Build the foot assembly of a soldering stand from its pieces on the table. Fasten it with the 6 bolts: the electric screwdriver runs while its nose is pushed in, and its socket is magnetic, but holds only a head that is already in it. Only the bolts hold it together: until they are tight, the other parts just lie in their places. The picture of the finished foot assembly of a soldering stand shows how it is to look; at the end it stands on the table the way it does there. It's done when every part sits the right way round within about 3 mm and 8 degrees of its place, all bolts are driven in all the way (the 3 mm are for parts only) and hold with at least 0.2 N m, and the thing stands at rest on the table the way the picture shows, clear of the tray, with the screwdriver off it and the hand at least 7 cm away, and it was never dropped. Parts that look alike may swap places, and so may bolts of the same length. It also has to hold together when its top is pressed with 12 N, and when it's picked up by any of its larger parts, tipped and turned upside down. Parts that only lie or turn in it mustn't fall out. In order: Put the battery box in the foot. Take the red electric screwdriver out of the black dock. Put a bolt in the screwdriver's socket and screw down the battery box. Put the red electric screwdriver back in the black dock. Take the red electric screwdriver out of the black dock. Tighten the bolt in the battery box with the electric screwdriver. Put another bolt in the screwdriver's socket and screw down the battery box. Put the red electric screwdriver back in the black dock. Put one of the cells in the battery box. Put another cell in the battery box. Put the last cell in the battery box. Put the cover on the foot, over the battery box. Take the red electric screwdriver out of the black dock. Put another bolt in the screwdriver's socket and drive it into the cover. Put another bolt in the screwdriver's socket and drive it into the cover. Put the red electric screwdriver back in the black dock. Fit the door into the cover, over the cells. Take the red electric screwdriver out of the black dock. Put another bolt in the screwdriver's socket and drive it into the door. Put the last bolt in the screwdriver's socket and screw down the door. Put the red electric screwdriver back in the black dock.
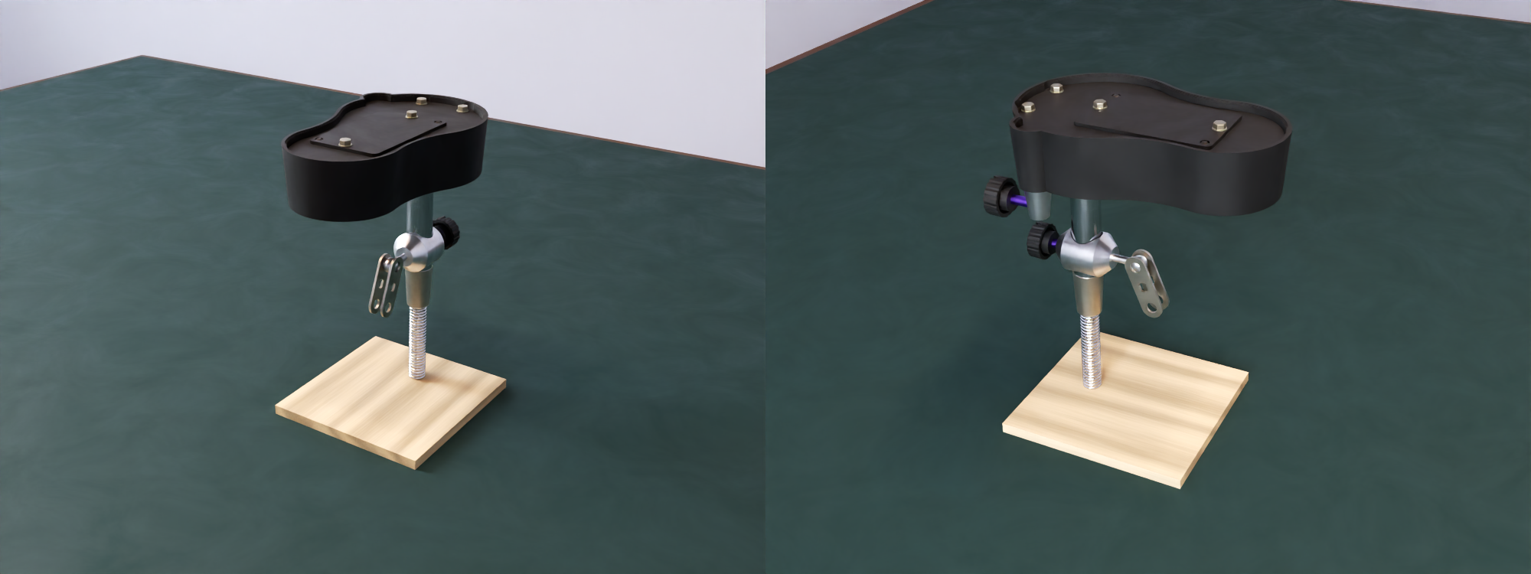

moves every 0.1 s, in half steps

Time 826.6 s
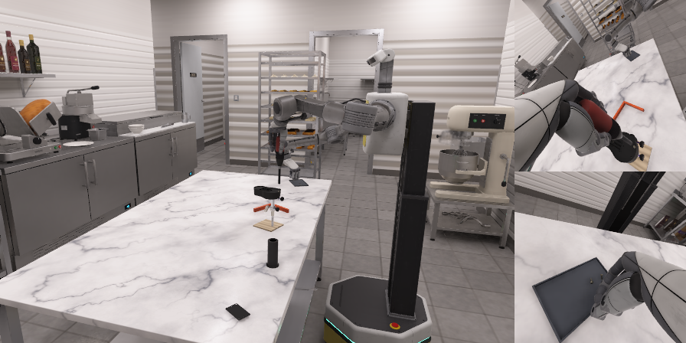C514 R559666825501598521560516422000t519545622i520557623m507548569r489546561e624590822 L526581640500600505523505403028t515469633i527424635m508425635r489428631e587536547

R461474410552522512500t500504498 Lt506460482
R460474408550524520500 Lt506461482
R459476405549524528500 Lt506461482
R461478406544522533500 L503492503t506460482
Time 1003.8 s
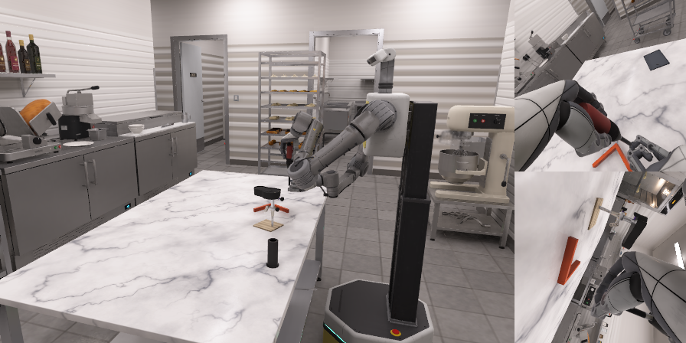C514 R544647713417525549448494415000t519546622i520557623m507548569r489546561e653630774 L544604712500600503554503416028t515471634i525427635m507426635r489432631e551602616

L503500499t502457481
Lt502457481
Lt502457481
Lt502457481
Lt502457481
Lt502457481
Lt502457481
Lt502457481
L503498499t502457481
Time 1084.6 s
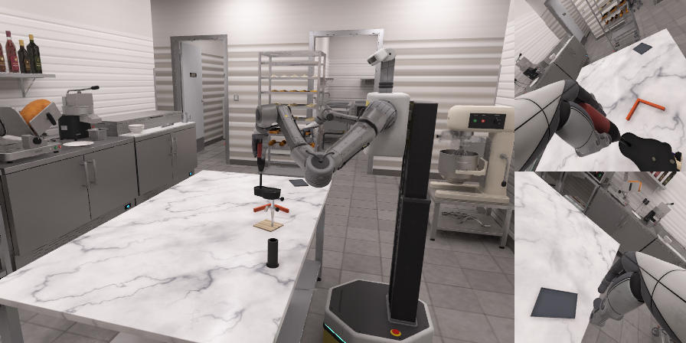C514 R583606837499600501402499521003t517537622i518565624m507547579r489544572e693573821 L507590652498600505524505403029t515471634i523427635m506425635r489432631e559586568

L503504497498502499500t498458480
Lt498458480
Lt498457481
Lt498457481
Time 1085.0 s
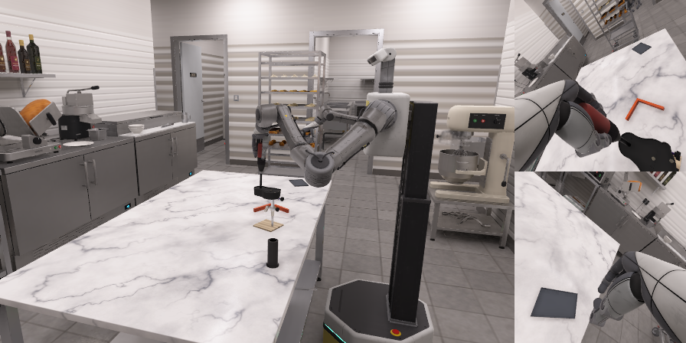C514 R583606837499600501402499521003t517537622i518565624m507547579r489544572e693573821 L507590653499600504523505403029t515471634i524427635m507425635r489432631e559585569

Lt498457481
Lt498457481
Lt498457481
Lt498457481
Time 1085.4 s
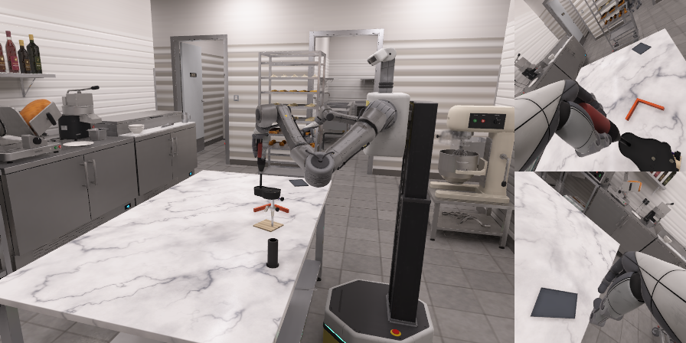C514 R583606837499600501402499521003t517537622i518565624m507547579r489544572e693573821 L507590652499600504523505403029t515471634i524427635m507425635r489432631e559585569

Lt498457481
Lt498457481
Lt498457481
L502502496t498457481
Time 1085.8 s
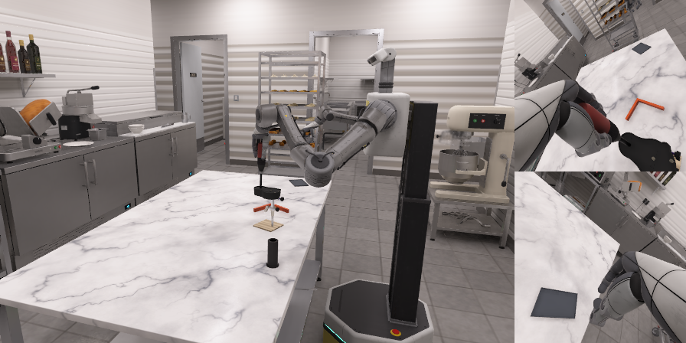C514 R583606837499600501402499521003t517537622i518565624m507547579r489544572e693573821 L507590652499600504523505403029t515471634i524427635m507425635r489432631e559585569

L502496496t498457481
L502490496t498457481
L502486496t498457481
L502482496t498457480
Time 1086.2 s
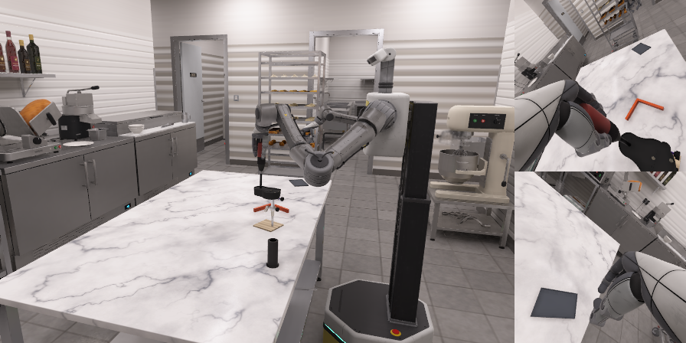C514 R583606837499600501402499521003t517537622i518565624m507547579r489544572e693574821 L507589652499600504523504403029t515471634i524427635m507425635r489432631e558585569

L503480499t498457480
L504484500t498457480
Lt497457480
Lt497457480
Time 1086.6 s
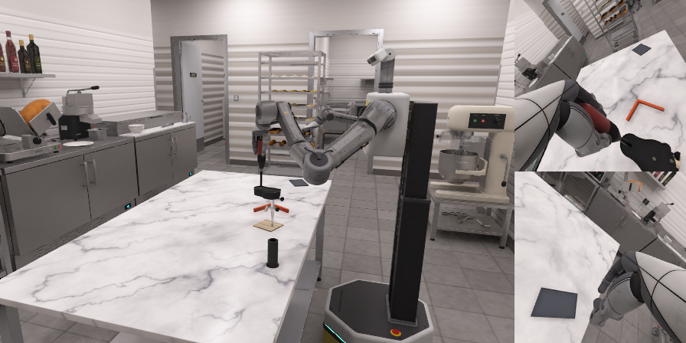C514 R583606837499600501402499521003t517537622i518565624m507547579r489544572e693573821 L507586652499600504523504403029t515471634i524427635m507425635r489432631e557583569

Lt497457480
Lt497457480
Lt497457480
Lt497457480
Lt497457480
Lt497457480
Lt497457480
Lt497457480
L503488497t497457481
L503476497t497457481
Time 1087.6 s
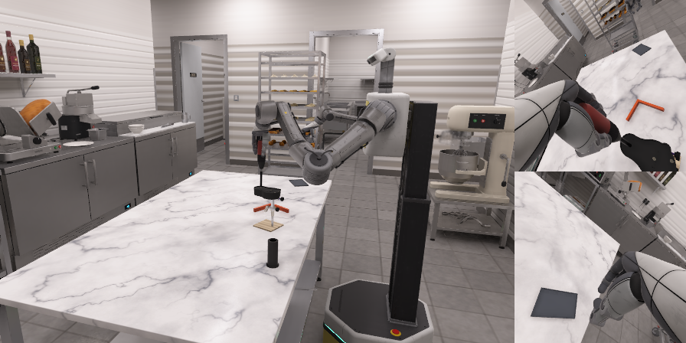C514 R583606837499600501402499521003t517537622i518565624m507547579r489544572e693573821 L507586652499600504523504403029t515471634i524427635m507425635r489432631e557583569

L501466498t497457480
L501466498t497457480
L503474499t497457480
Lt497457481
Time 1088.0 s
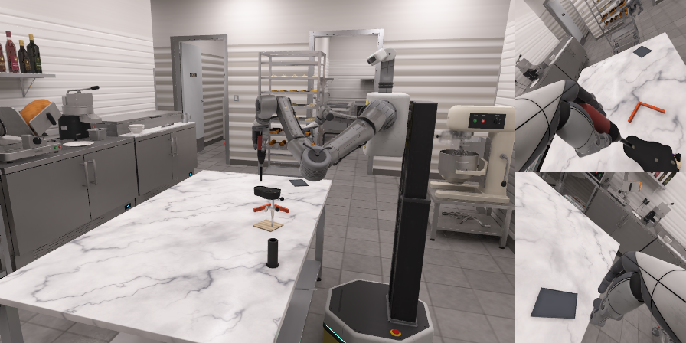C514 R583606837499600501402499521003t517537622i518565624m507547579r489544572e693573821 L507580652499600504523504403029t515471634i524427635m507425635r489432631e555580569

Lt497457481i498526490
Lt497457480
Lt497457481
Lt497457480
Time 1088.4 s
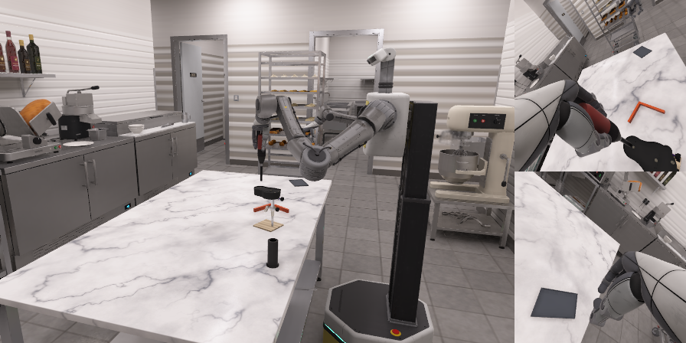C514 R583606837499600501402499521003t517537622i518565624m507547579r489544572e693573821 L507580652499600504523504403029t515471634i525427635m507425635r489432631e555579569

Lt497457480
Lt497457480
Lt497457480
Lt497457480
Lt496457480
Lt496457480
Lt496457480
Lt496457480
Lt496457480
Lt496457480
Lt496457480
Lt496457480
Lt496457480
Lt496457480
Lt496457480
Lt496457480
Lt496457480
Lt496457480
Lt496457480
Lt496457480
Lt496457480
Lt496457480
L501496492502498501500t496457480
L499494482503494499500t496457480
L495494463503488497500t496457480
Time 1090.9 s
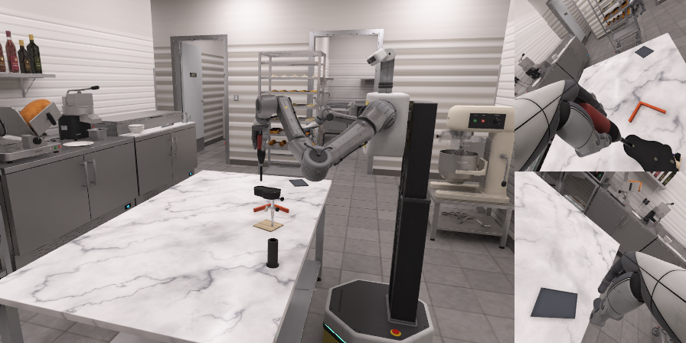C514 R583606837499600501402499521003t517537622i518565624m507547579r489544572e693573821 L506580650499600505526505404029t515471634i525427635m507425635r489432631e556580568

L490496440506478496500t496457480e529508469
L488500420508472497500t496457481
L489506407506468496500t496458481
L491512399506466496500t496457480
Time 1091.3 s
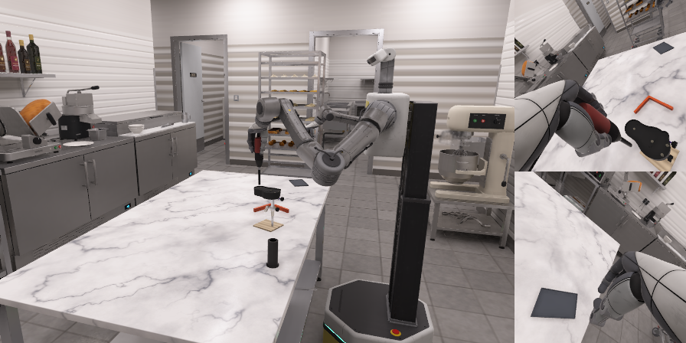C514 R583606837499600501402499521003t517537622i518565624m507547579r489544572e693574821 L504581634501599510546509412029t515471634i525427635m507425635r489432631e565581559

L492516396504464495500t496457480
L497518395503466497500t496457480e565514459
L500520397502468496500t496457481
L506524400499470497500t496458481
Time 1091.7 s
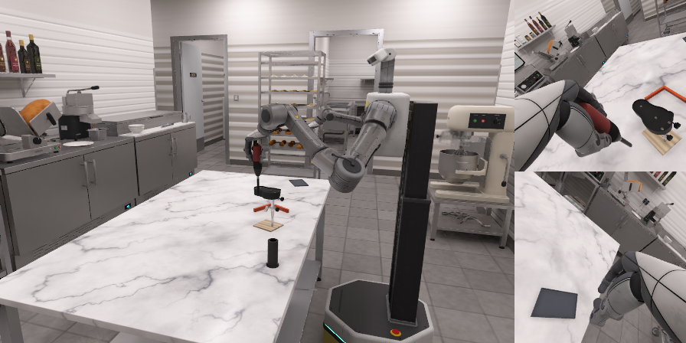C514 R583606837499600501402499521003t517537622i518565624m507547579r489544572e693574821 L503586612500599514566510426029t515471634i525427635m507425635r489432631e580584549

L509522403498470499500t496457480
L513522403498470499500t496457480
L518522403496472498500t496457480e560512479
L521522404495474498500t496458481
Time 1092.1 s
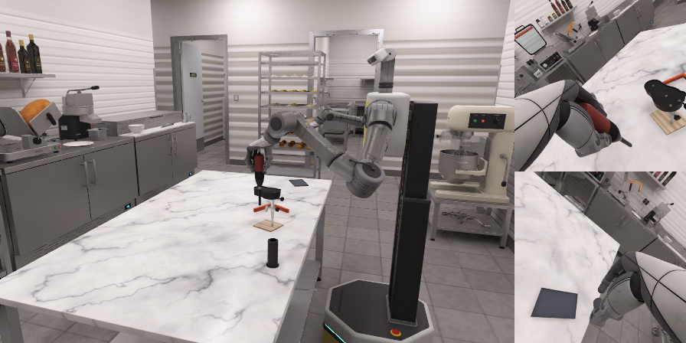C514 R583606837499600501402499521003t517537622i518565624m507547579r489544572e693573821 L505591591498599512580509441029t515471634i525427635m507425635r489432631e594587543

L525522406494474499500t496458481
L528524408494474499500t496458481
L530524408494474499500t496457480
L531522411492476499500t496457480
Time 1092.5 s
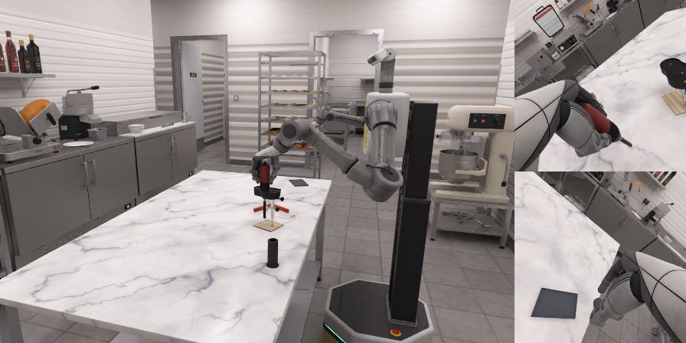C514 R583606837499600501402499521003t517537622i518565624m507547579r489544572e693573821 L511597572497600509590507457029t515471634i525427635m507425635r489432631e607589539

L531520415491478500500t496458481
L529520425491480500500t496458481
L528520438494484499500t496458481
L523516453496488500500t496457480e527514503
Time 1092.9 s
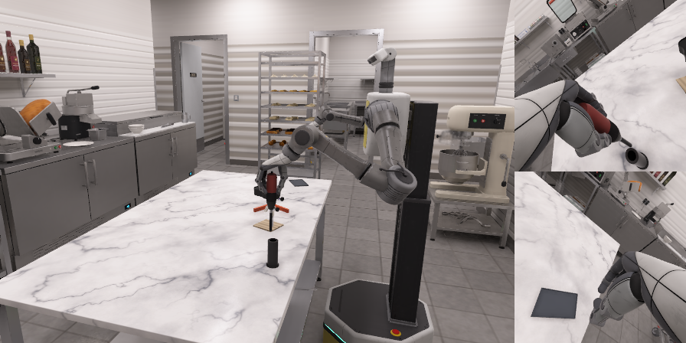C514 R583606837499600501402499521003t517537622i518565624m507547579r489544572e693573821 L516601556496600504595505469029t515471634i525427635m507425635r489432631e618591538

L516510470496492500500t496458480
L509504484t496458481
Lt496458481
Lt496458481
Lt496458481
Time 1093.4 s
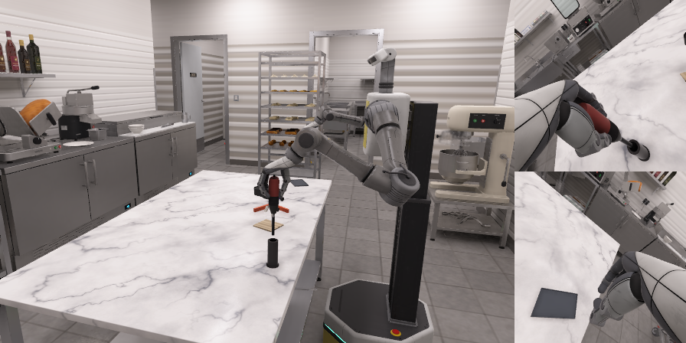C514 R583606837499600501402499521003t517537622i518565624m507547579r489544572e693574821 L518603553496600502596505472029t515471634i525427635m507425635r489432631e621592539

Lt496458481
Lt496458481
Lt496458481
Lt496458481
Lt496458481
Lt496458481
Lt496458481
L503502499t496458481
L503510499t496458481
L502524501t496458481
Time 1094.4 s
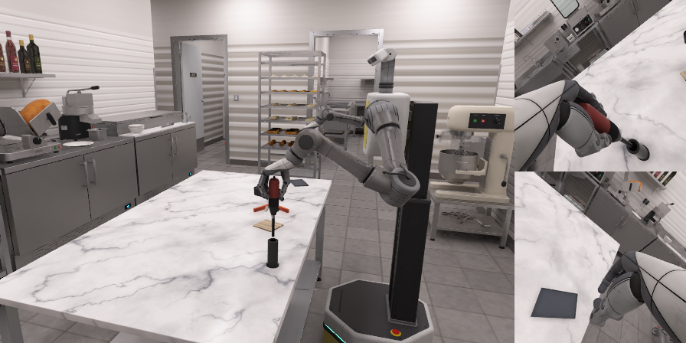C514 R583606837499600501402499521003t517537622i518565624m507547579r489544572e693574821 L518605553496600502596505471029t515471634i525427635m507425635r489432631e621593539

L502538501499498502500t496458481
L504552502t496458481
L504560502t496458481
L501562503t496458481
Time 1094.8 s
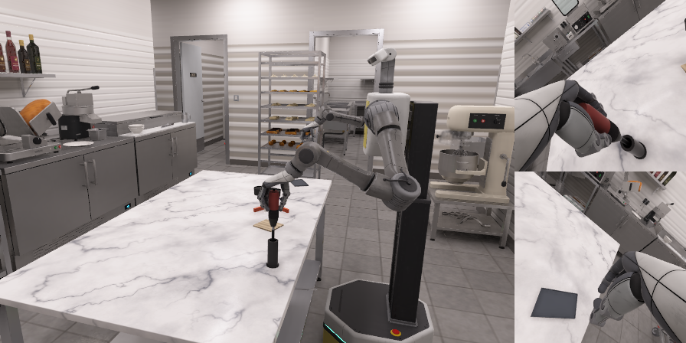C514 R583606837499600501402499521003t517537622i518565624m507547579r489544572e693574821 L518617553495600501596505472029t515471634i525427635m507425635r489432631e624598542

L501558503t496458481
L502544501t496458481
L503528499t496458481
L503512499t496458481
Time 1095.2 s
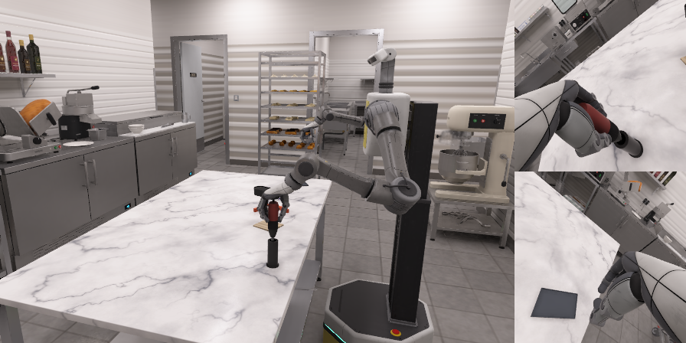C514 R583606837499600501402499521003t517537622i518565624m507547579r489544572e693574821 L517626553495600501596505472029t515471634i525427635m507425635r489432631e626602545

Lt496458481
Lt496458481
Lt496458481
Lt496458481
Lt496458481
Lt496458481
Lt496458481
Lt496458481
Lt496458481
L503496499t496458481
L503498499t496458481
L503502499t496458481
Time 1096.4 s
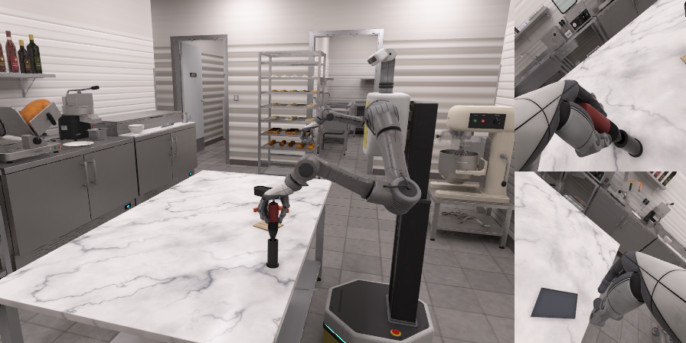C514 R583606837499600501402499521003t517537622i518565624m507547579r489544572e693574821 L518627553495600501596505472029t515471634i525427635m507425635r489432631e626603546

L503508499498500499500t496458481
L503510499t496458481i498526490
L502512501t496458481
L502510501t496458481i497525491
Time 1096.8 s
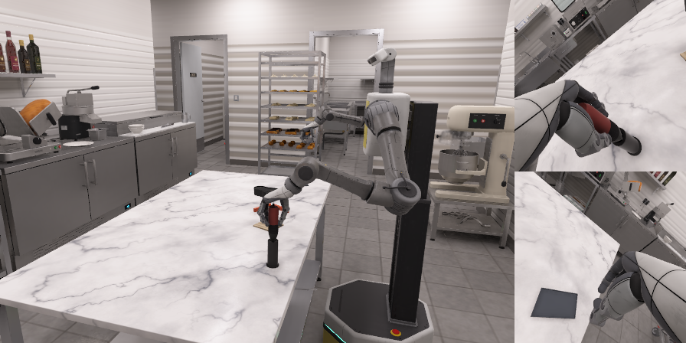C514 R583606837499600501402499521003t517537622i518565624m507547579r489544572e693574821 L518630553496600501596504472028t515471634i528428635m508425635r489432631e627603546

L503508499t496458481i495523491
L503504499t496458481
Lt497458481
Lt497458481
Lt497458481
Lt497458481
Lt497458481i495524491
L502498501t497477493i497512496m499509497
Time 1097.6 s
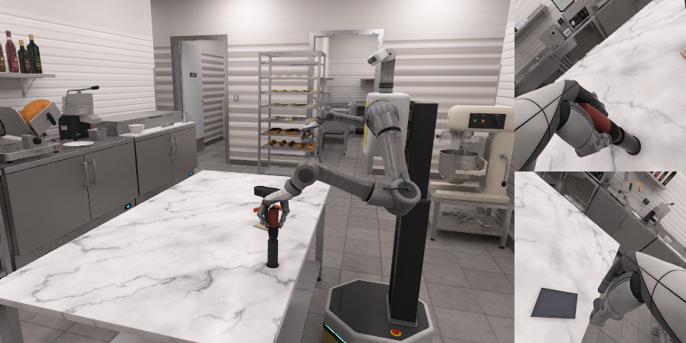C514 R583606837499600501402499521003t517537622i518565624m507547579r489544572e693574821 L518631553496600501596504472028t515471634i528428635m508425635r489432631e627604547

Lt500499500i500501500m500501500
Lt500501500i500499500m500499500r500499500
hold
Li500499500m500499500r500498500
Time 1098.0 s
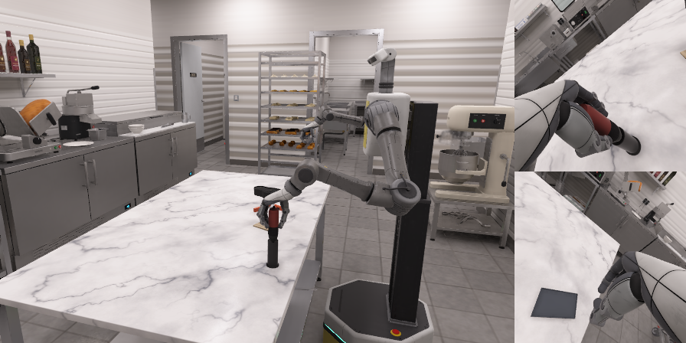C514 R583606837499600501402499521003t517537622i518565624m507547579r489544572e693574821 L518631553496600500596504472033t515474634i528426635m508423635r489431631e627604547

Lt500500499i500499500m500499500r500498500
Lt499504500i500495500m500495500r500494500
Lt499509500i499492500m499492500r500489500
L503498499t498510500i498490500m499490500r500487500
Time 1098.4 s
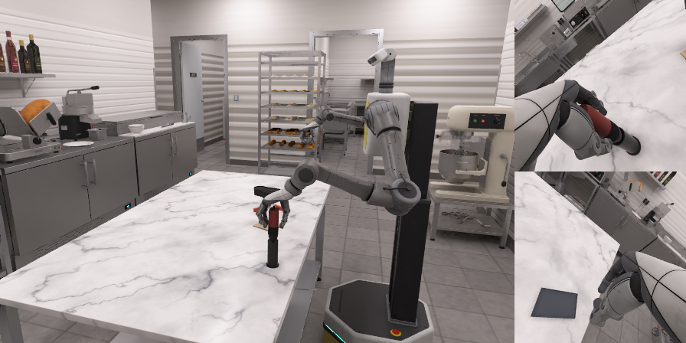C514 R583606837499600501402499521003t517537622i518565624m507547579r489544572e693574821 L518631553496600500596504472046t514480634i527419635m508416635r489422631e627604547

Li498493500r500489500
Li498497500m499497500
Lt500501500i499499500m499501500
Lt500502500i499497500m500499500r500497500
Lt499503500i500496500m500498500r500496500
